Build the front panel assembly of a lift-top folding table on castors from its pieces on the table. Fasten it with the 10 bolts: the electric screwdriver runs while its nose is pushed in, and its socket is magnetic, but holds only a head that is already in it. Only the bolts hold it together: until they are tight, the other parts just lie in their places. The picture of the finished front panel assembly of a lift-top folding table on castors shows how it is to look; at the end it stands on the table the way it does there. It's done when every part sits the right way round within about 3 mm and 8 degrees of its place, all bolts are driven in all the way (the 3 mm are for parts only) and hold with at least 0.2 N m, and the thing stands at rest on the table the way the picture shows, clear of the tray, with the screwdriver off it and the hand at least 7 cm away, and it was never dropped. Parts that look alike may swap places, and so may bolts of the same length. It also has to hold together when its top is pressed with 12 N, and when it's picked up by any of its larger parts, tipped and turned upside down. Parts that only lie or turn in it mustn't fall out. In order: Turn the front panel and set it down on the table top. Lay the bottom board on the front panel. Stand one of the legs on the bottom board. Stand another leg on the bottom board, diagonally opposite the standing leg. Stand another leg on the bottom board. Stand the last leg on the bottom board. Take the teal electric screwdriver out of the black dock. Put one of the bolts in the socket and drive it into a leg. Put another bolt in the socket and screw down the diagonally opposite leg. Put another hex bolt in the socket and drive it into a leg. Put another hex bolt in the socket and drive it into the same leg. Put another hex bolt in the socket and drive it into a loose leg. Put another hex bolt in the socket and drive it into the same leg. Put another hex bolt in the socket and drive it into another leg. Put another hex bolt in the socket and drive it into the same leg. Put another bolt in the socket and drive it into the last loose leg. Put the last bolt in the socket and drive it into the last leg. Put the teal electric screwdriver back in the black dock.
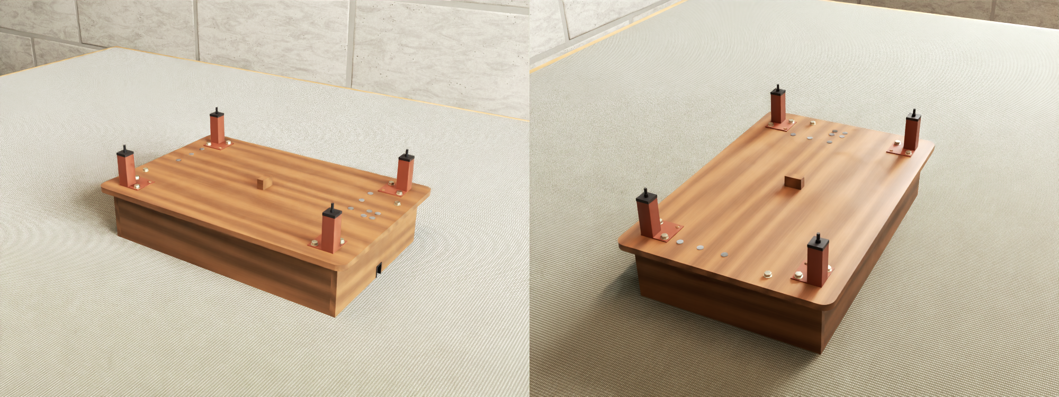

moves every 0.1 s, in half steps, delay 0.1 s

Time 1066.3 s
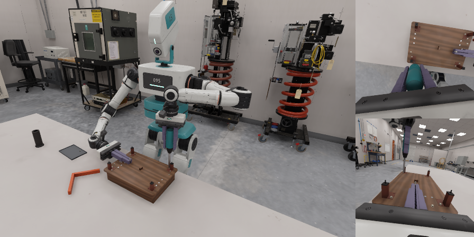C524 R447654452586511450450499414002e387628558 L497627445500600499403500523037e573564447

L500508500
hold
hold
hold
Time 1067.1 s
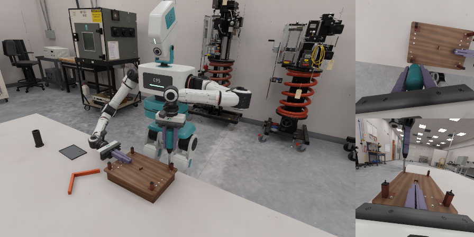C524 R447654452586511450450499414002e387628558 L497627445499600499403500523037e573564447

hold
L500508500
hold
hold
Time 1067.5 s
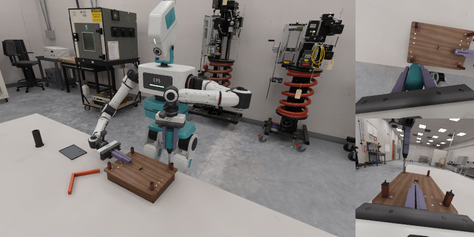C524 R447654452586511450450499414002e387628558 L497628445499600499403500523037e573564447

hold
hold
L500508500
hold
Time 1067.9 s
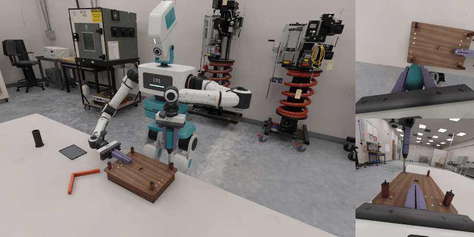C524 R447654452586511450450499414002e387628558 L497628445499600499403500523037e573564447

hold
hold
L498508500
hold
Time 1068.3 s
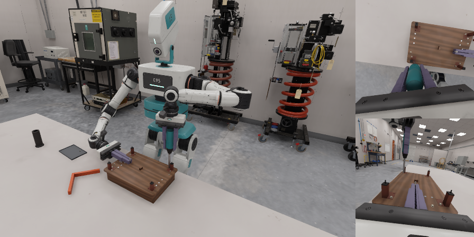C524 R447654452586511450450499414002e387628558 L497628445499600499403500523037e573564447

hold
hold
L500508498
hold
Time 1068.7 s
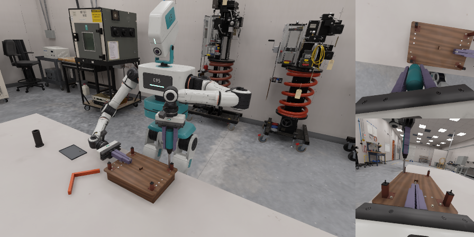C524 R447654452586511450450499414002e387628558 L497628445500600499403500523037e572564447

hold
hold
hold
L500508500
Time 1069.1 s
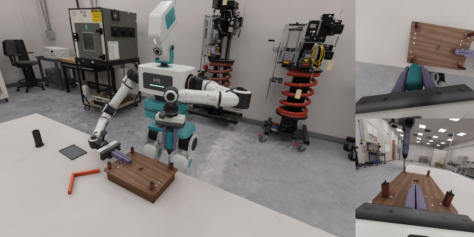C524 R447654452586511450450499414002e387628558 L497628445500600499403500523037e572564447

hold
hold
hold
hold
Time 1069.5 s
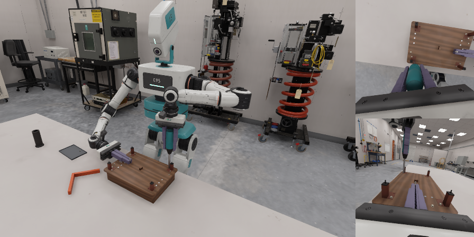C524 R447654452586511450450499414002e387628558 L497628445500600499403500523037e572564447

hold
hold
hold
L498508500
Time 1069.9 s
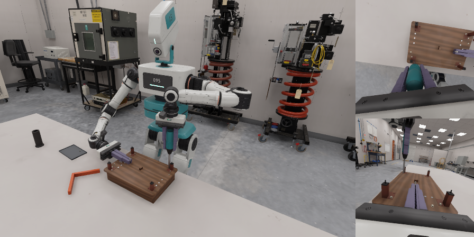C524 R447654452586511450450499414002e387628558 L497628445499600499403500523037e573564447

hold
L500508500
hold
hold
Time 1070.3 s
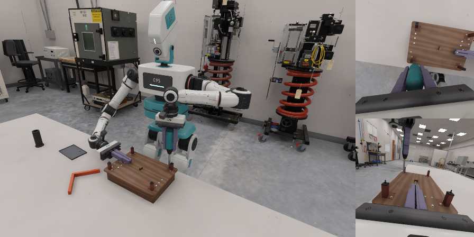C524 R447654452586511450450499414002e387628558 L497628445500600499403500522037e572564447

hold
L500508498
hold
hold
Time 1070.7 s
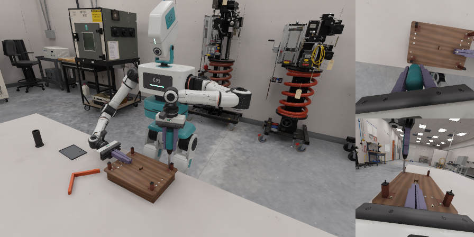C524 R447654452586511450450499414002e387628558 L497629445499600499403500523037e573564447

hold
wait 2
L500508500
hold
hold
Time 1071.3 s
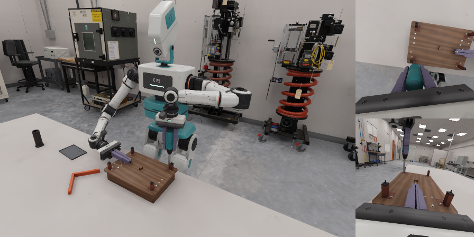C524 R447654452586511450450499414002e387628558 L497629445500600499403500523037e573564447

hold
hold
hold
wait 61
L500504500
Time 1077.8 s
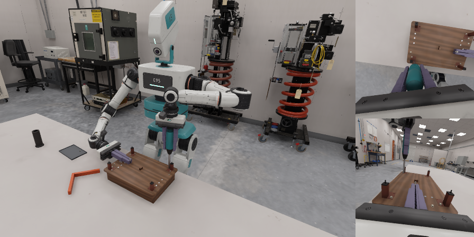C524 R447654452586511450450499414002e387628558 L497629445499600499403500523037e573564447

L498496500
L496486500
L492474503
L481456508
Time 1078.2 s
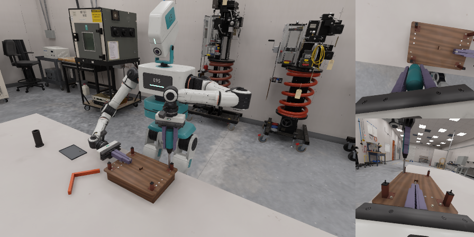C524 R447654452586511450450499413002e387628558 L497627445500600499403500524037e572564447

L471452508
L451462510
L431472512
L415484513
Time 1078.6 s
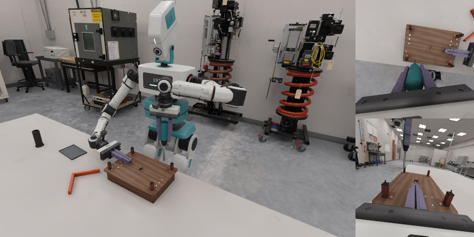C524 R447654452586511450450499414002e387628558 L488618448500600500403500524037e565560444

L405490512e404482482
L399492510
L397492510
L399496512
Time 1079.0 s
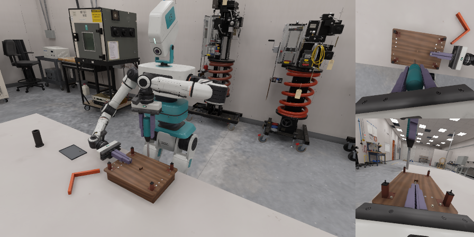C524 R447654452586511450450499413002e387628558 L467615451500600500403500524037e544556440

L407498514
L427506512
L450512508
L476514502
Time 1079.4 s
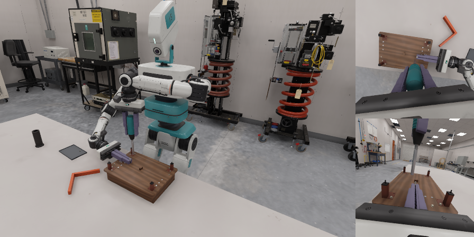C524 R447654452586511450450499413002e388628558 L449616454500600500403500524037e524556442

L492512499
hold
L502502498
hold
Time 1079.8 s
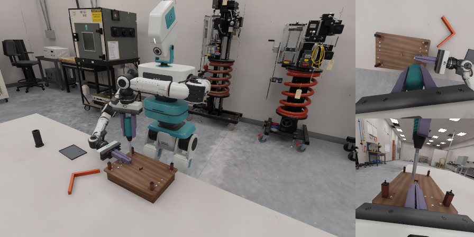C524 R447654452586511450450499413002e387628558 L447618455499600500403500524037e522557442

hold
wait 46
L498502494
L497504488
L497508486
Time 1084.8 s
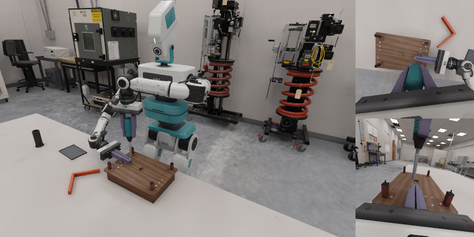C524 R447654452586511450450499413002e387628558 L447618454499600500403500524037e522557442

L499510486
L499510490
L500508494
L500508496
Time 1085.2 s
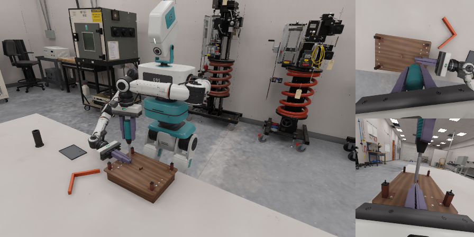C524 R447654452586511450450499413002e387628558 L447620452499600500403499524037e522558442

L500512496
L500514496
L500516498
hold
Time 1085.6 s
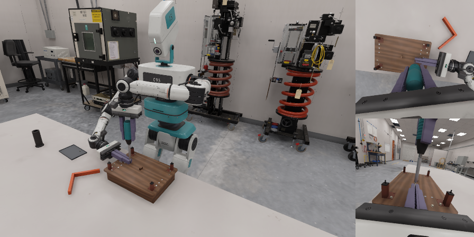C524 R447654452586511450450499414002e388628558 L447621452499600500403499524037e522559442

L502512496
R500524502505500508504 L500508498
L500504498
L500502498
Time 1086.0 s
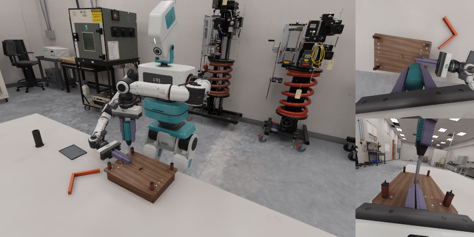C524 R447654452586512450450499414002e387628558 L447622452499600500403500523037e522559442

L500500498
hold
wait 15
R500526502504500504514
R500526502504500504511
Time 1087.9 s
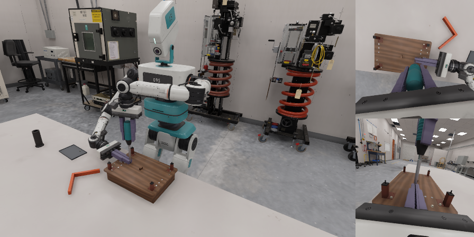C524 R447654452586512450450499414002e387628558 L447622452499600500403499523037e522559442

hold
L500500498
hold
hold
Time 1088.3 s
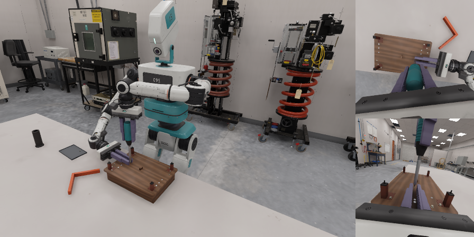C524 R447654452586511450450499414013e388628558 L447622452500600500403500523037e522559442

hold
hold
hold
hold
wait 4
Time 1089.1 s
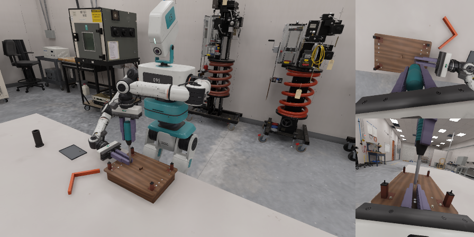C524 R447654452586511450450499414013e388628558 L447622452499600500403499523037e522559442

hold
hold
hold
hold
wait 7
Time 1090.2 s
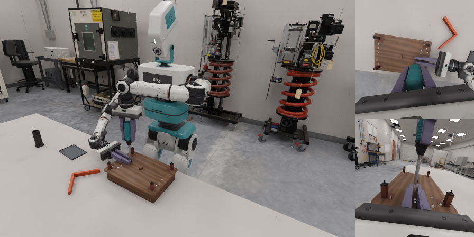C524 R447654452586511450450499414013e388628558 L447622452499600500403499524037e522559442

hold
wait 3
R498522506 L500492498
R498516506 L500486498
R497510506 L504480496
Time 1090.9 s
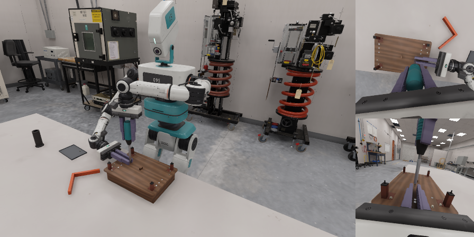C524 R447654452586511450450499414013e387628558 L447621452499600500403499524037e522558442

R493502507504500506500 L509478489
R485498509 L520482478
R475492512e477484512 L532490469
R460490521 L541496463
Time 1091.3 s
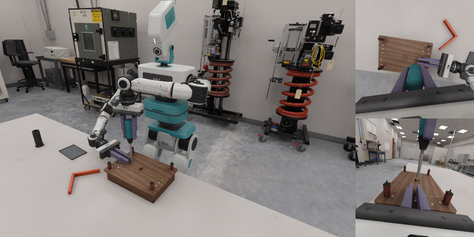C524 R445654453586514450450500414013e386627560 L450618448499600500403499524037e524557441

R446490530 L545500458
R433492538502500500500 L547502456
R425490540508502497500 L548504454
R427494540520504496500 L548502454
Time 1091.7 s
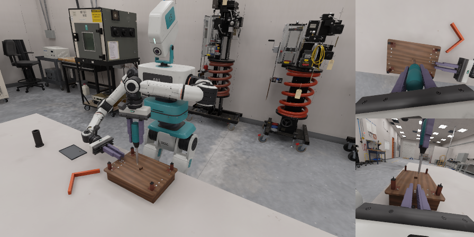C524 R432652460585515450449501414013e380623566 L460618439499600500403499524037e534558440

R435500535534508493500 L548502454
R444506529547512490500 L548502454
R452510526561518485500 L549502456
R456512522567522484500 L549500456e541496505
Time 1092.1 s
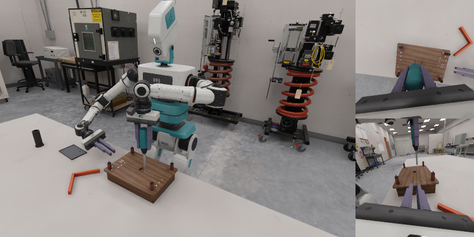C524 R418652469582527449443535426013e371613575 L472619427499600500403499523037e546560440

R458512522569526484496 L547500456
R458512522569530484500 L545498456
R458514522569534484500 L539502457
R457514520567536486500 L525506462
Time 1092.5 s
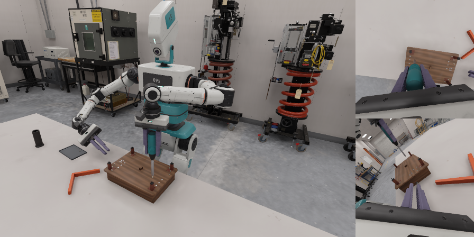C524 R408655473575544450437571468008e364603578 L481619417499600500403499524037e553560441

R455514520565538487500 L512510469
R456512522563542485500 L502512476
R458512522561546487500 L496512480498500500500
R457512520559548487500 L497510484
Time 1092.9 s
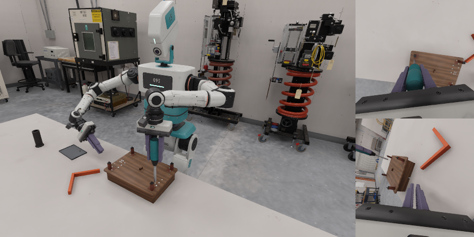C524 R399657478565560453445579525008e361594581 L483622412499600500403499524037e552561441

R455512520557550487500 L499506492
R456512522555554489500
R456512524553556490500 L500498500
R456512522551558490500
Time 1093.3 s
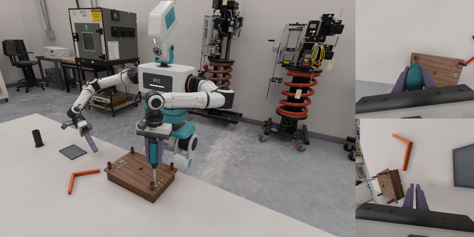C524 R391659482554572456467566568008e359589582 L482623410499600499403499524037e552562441

R455512520550560492500
R456510522546562492500
R456510522542566493500
R458510522540568495500
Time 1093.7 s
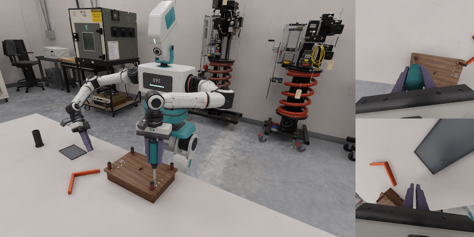C524 R381662486541583462509537592008e358585583 L482624410499600499403499523037e552562441

R458510524538568497500e496480498
R456510524536568497500
R454510524532570499500
R454510526528572500500 L500496500
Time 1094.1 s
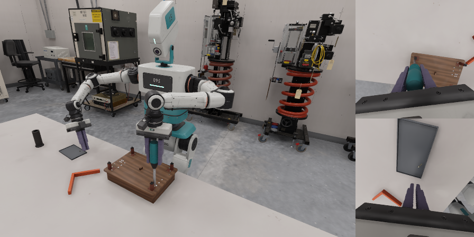C524 R370664492523593471562509578008e357580584 L482624410499600499403499524037e552562441

R456508524524572502500
R460506521522564502500
R467504517516554503500
R477504512510538503500
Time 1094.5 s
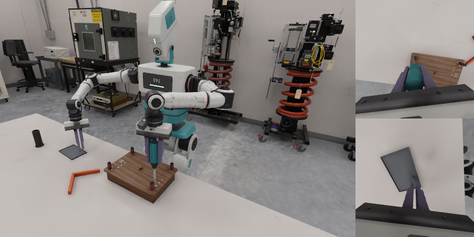C524 R361666496509597478591500541008e357580584 L482623410499600499403499524037e552562441

R487502509506522502500
hold
R498500500
R500500500500500500500
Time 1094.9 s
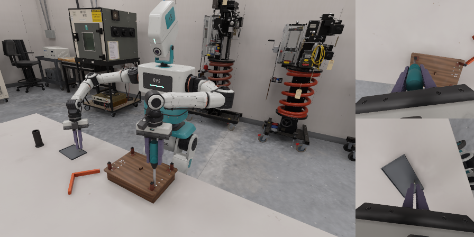C524 R359666497507598480595500531008e357580584 L482623410499600499403499524037e552562441

hold
hold
hold
hold
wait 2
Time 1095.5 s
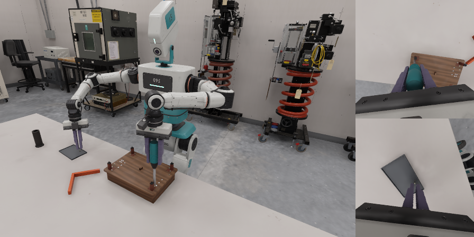C524 R359666497507598480595500531008e357580583 L482623410499600499403499524037e552562441

hold
hold
hold
hold
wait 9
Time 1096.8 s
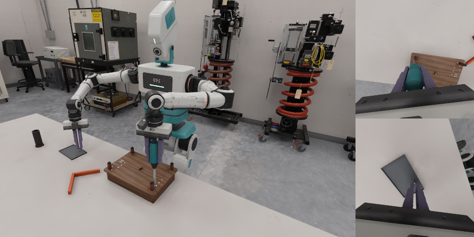C524 R359666497507598480595500531008e357580583 L482623410499600499403499524037e552562441

hold
hold
hold
hold
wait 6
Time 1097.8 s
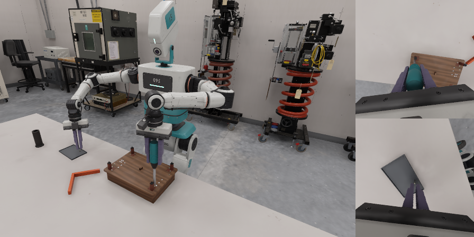C524 R359666497507598480595500531008e357580583 L482623410499600499403499524037e552562441

hold
hold
hold
hold
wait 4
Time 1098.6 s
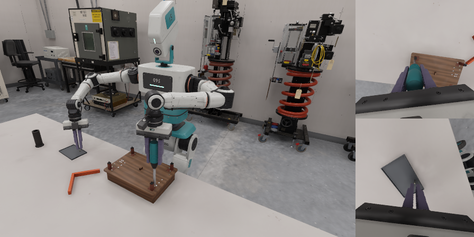C524 R359666497507598480595500531008e357580583 L482623410499600499403499524037e552562441

hold
hold
hold
hold
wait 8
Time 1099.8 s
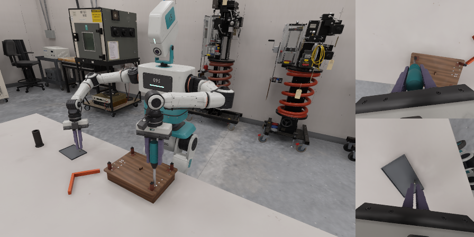C524 R359666497507598480595500531008e357580583 L482623410499600499403499524037e552562441

hold
hold
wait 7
R500504498 L500500500
R500508496500496500500 L500502500
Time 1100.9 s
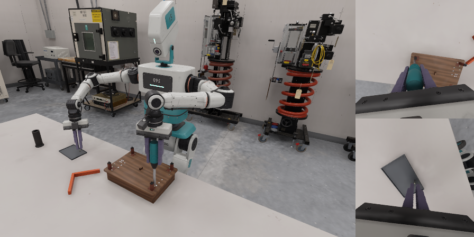C524 R359666497507598480595500531008e357580583 L482623410499600499403499523037e552562441

R502514496500492500500 L500504500
R502518496500492500500 L498504500
R502518496500494500500 L498504502
R502514496 L500502502
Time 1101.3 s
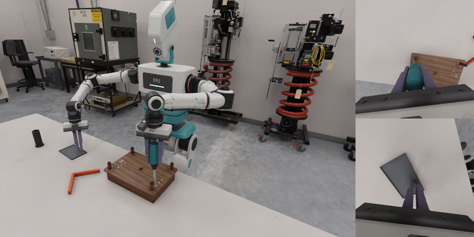C524 R359669497508598480593500535008e357581582 L482625410499600499403499524037e552562441

R500510498
R498506500
R500504502 L500502500
R500502502
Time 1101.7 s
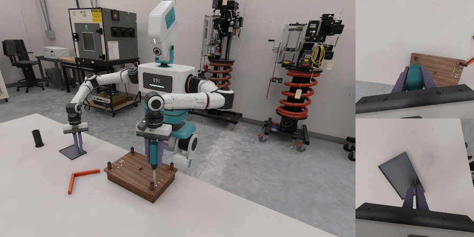C524 R360671496508598480593500537008e357582581 L482625410499600499403499524037e552562441

hold
hold
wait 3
R500502500502500500497
hold
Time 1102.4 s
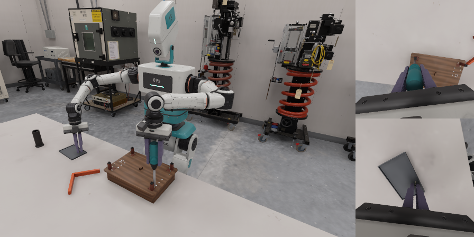C524 R360671496508598480593500537008e357582581 L482625410499600499403499524037e552562441

R500502500500500500500
R500502500500500500504
hold
R500502500500500500504
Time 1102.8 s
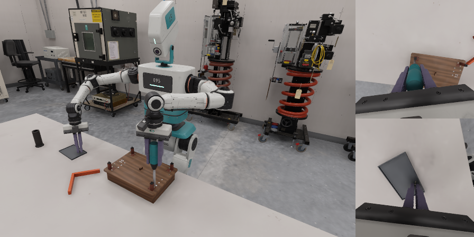C524 R360671496508598481593500537006e357582581 L482625410499600499403499524037e552562441

L502502500
L502502502
L502502504
hold
L500498500
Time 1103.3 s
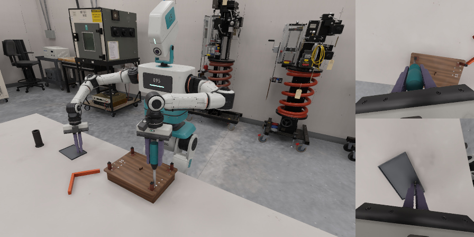C524 R360671496508598481593500537006e357582581 L483625411499600499403499524037e553562441

hold
hold
hold
hold
